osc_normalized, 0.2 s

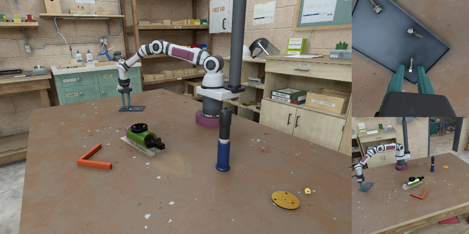R 281 -502 18, -2 -14 -99, 99 -11 0, 21. Camera 679 774 408, -48 -80 -35, -85 52 -3

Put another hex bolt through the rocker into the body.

[0.000, 0.000, 0.000, 0.000, 0.000, 0.000, 1.00]
